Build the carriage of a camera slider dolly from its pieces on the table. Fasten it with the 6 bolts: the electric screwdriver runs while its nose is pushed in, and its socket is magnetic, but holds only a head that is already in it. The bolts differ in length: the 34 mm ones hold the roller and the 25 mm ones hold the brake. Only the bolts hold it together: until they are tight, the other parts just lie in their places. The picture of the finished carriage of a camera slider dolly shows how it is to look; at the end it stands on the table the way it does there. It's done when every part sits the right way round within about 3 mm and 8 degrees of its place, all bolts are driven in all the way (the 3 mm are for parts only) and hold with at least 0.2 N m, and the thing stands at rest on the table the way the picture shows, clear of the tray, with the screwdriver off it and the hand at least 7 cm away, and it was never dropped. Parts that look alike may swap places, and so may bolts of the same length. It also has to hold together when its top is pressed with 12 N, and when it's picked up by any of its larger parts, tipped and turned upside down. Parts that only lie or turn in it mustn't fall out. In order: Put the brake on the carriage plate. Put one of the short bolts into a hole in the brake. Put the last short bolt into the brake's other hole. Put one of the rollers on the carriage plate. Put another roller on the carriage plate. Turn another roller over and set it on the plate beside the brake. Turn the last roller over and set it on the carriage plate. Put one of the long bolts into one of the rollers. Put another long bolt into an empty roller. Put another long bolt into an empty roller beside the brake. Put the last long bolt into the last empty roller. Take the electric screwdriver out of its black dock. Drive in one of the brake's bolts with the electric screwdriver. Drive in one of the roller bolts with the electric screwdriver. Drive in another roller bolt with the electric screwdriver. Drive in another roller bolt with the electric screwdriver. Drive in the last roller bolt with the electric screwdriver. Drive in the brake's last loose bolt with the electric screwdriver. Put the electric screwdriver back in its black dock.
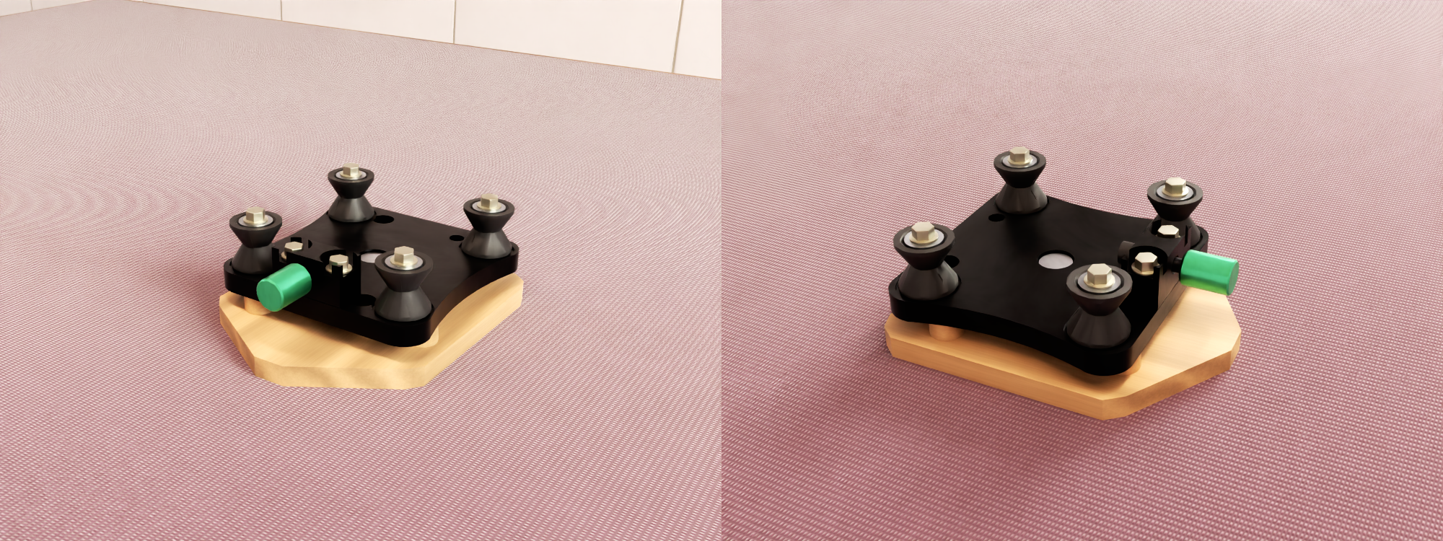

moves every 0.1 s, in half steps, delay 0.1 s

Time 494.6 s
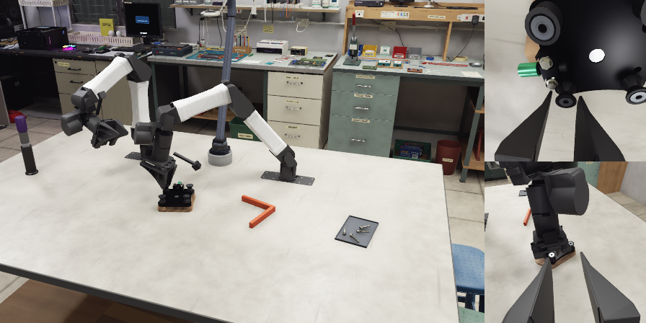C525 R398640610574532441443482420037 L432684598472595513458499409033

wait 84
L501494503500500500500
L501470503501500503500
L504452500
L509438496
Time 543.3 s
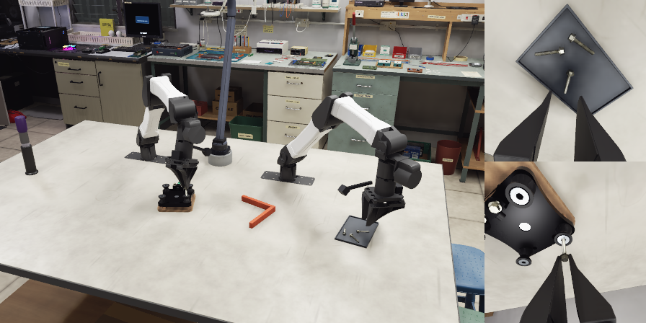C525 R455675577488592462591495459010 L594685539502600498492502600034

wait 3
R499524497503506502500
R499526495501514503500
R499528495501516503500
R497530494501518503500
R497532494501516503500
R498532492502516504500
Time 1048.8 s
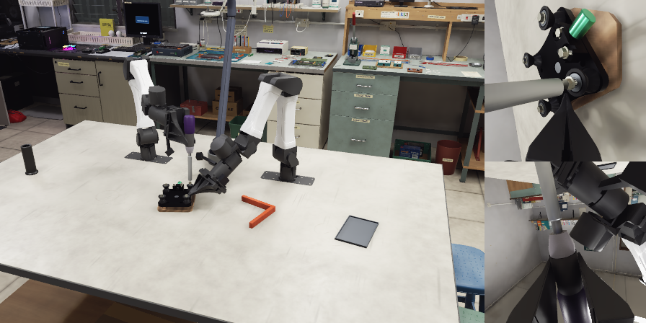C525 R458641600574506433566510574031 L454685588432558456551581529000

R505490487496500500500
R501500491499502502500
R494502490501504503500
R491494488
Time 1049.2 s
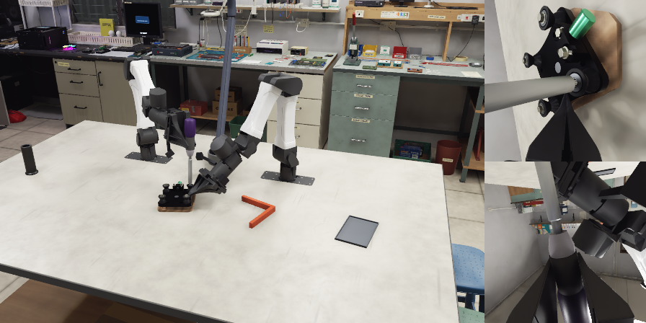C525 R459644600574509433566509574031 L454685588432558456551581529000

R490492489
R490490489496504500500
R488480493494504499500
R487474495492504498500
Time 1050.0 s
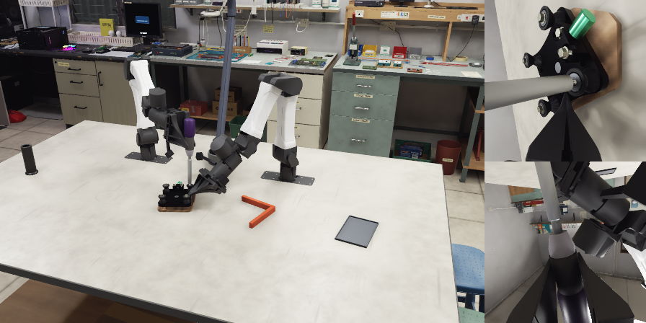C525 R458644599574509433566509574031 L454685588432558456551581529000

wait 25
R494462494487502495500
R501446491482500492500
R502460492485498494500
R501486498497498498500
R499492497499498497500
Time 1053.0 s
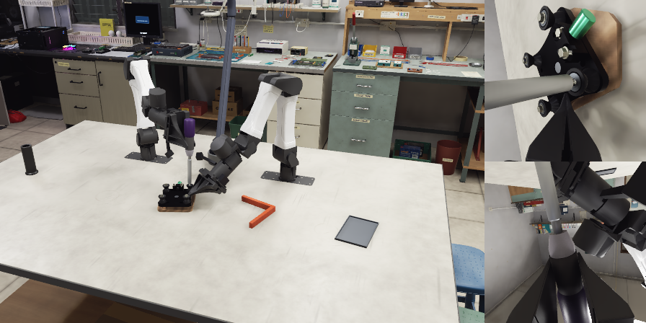C525 R458644600574509433566509574031 L454685588432558456551581529000

R500490493503498495500
R499490490504498493500
R499490490509498493500
R498492487510498492500
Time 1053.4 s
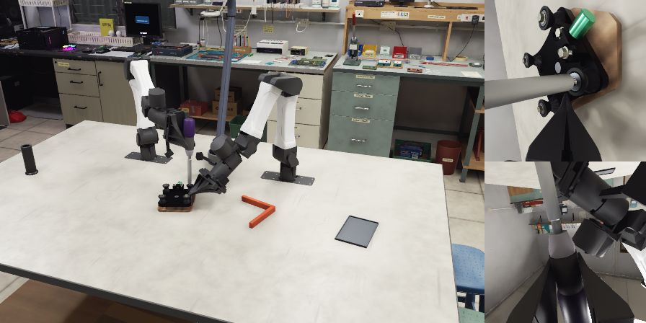C525 R458644600574509434566509575031 L454685588432558456551581529000

R496492484511498493500
R494492483511498493500
R494492483
R496492484509500493500
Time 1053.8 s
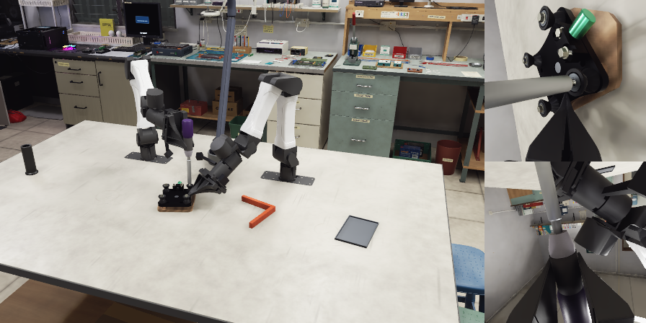C525 R457644598575509434566504575031 L454685588432558456551581529000

R496492486
R496492486
hold
hold
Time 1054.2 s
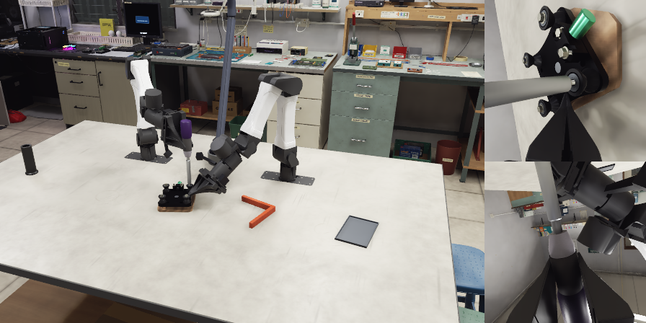C525 R457644597575510434566502575031 L454685588432558456551581529000

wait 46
R499500495503500499500
R499514497506500501500
R496538502513500505500
R494568510523500509500
R493596517533502515500
R489620523541502517500
R486632527546502520500
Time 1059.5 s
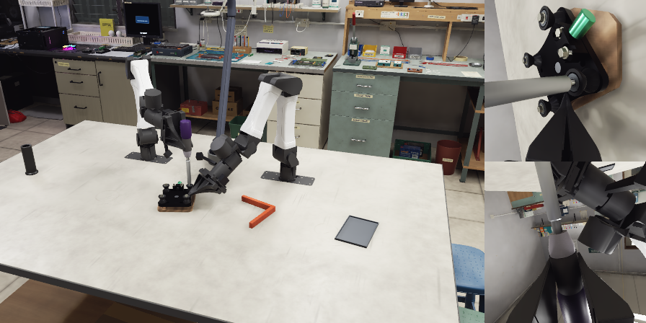C525 R457644597575510435566501575031 L454685588431558456551581529000

R485632529546502520500
R484630528546502520500
R483630529
hold
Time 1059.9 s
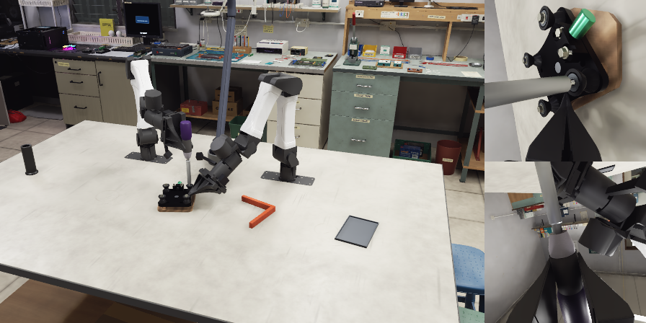C525 R457645597575511435566500576031 L454685588431558456551581529000

R483628529546502520500
hold
R483630529
hold
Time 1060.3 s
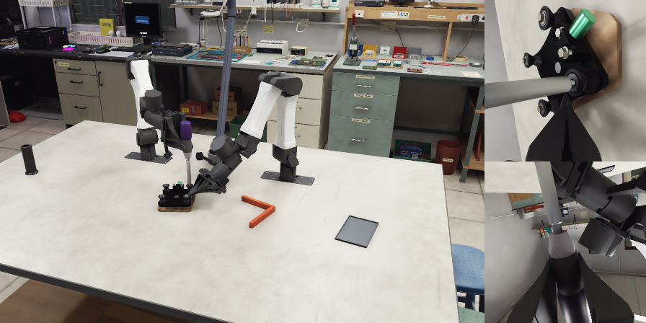C525 R457646597575511435566500576031 L454685588431558456551581529000

hold
R483630529
hold
R483630529
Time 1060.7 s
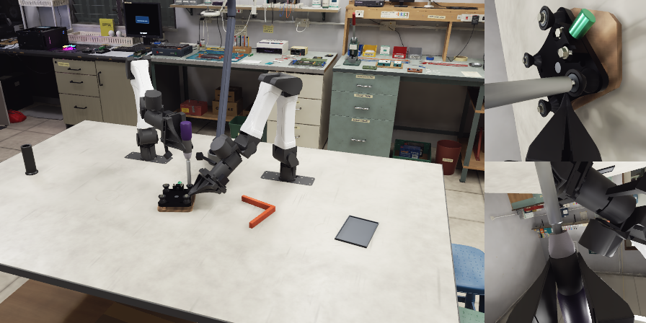C525 R457646597575511435566500576031 L454685588431558456551581529000

hold
hold
R482628531
hold
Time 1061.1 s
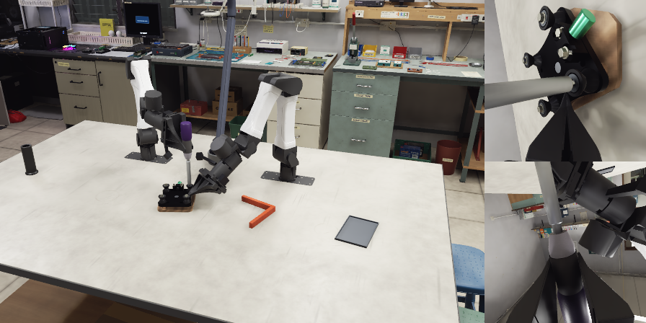C525 R457646596575511435565500576031 L454685588431558456551581529000

hold
R480628530548502521500
hold
R480630530
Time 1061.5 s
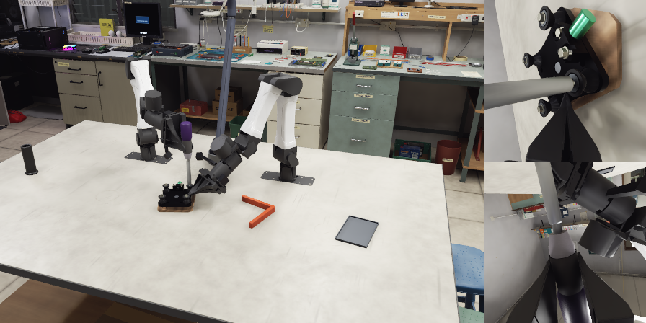C525 R457646596575511435565500576031 L454685588431558456551581529000

hold
hold
hold
hold
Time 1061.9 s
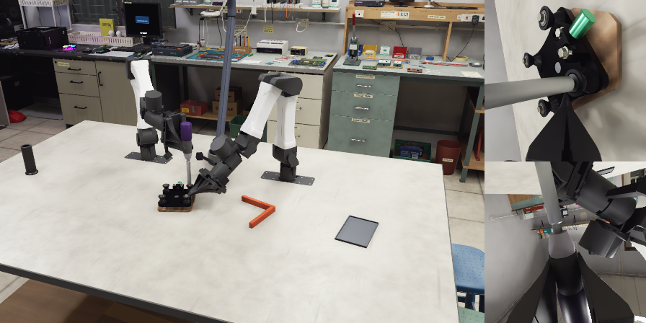C525 R457646596575512435565500576031 L454685588431558456551581529000

R480628530
hold
R480628530
hold
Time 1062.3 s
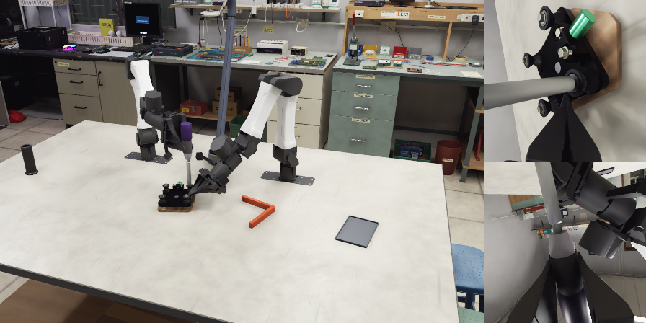C525 R457646596575512435565500576031 L454685588431558456551581529000

R480628530
R480628530549504519500
R478630529
hold
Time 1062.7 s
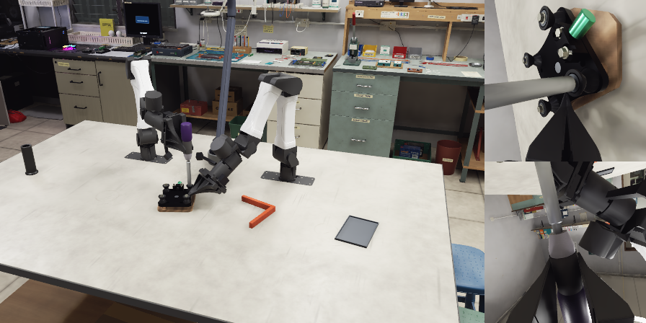C525 R457647596575512435565500576031 L454685588431558456551581529000

hold
R479630532
hold
hold
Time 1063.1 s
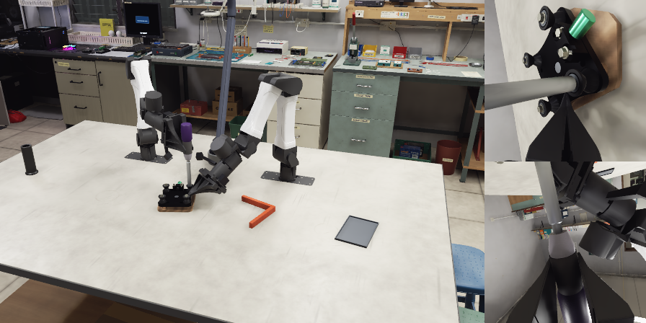C525 R457647596575512435565500576031 L454685588431558456551581529000

R479630532
R479632532
hold
hold
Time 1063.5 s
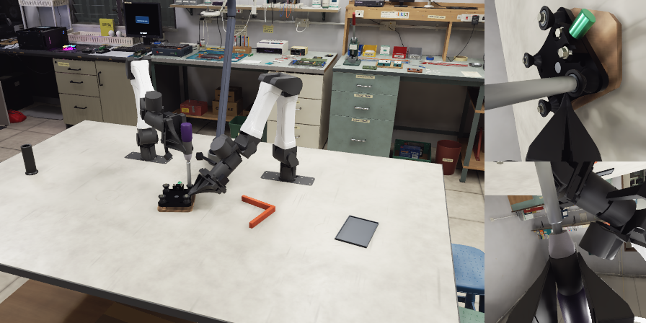C525 R457647596575512435565500576031 L454685588431558456551581529000

hold
hold
R479632532
hold
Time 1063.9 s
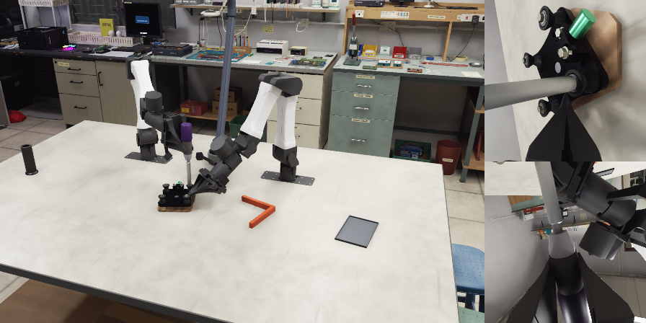C525 R457647596575512435565500576031 L454685588431558456551581529000

hold
R479632532549504519500
hold
hold
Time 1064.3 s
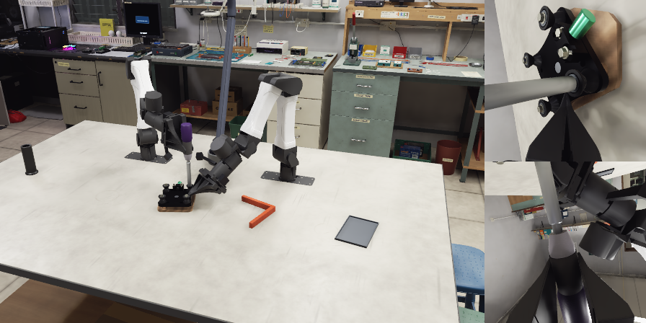C525 R457647596575512435565500576031 L454685588431558456551581529000

R479634532
hold
hold
hold
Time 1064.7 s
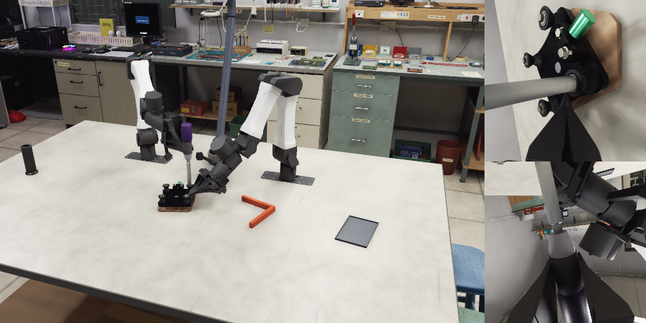C525 R457647596575512435565500576031 L454685588431558456551581529000

hold
hold
hold
hold
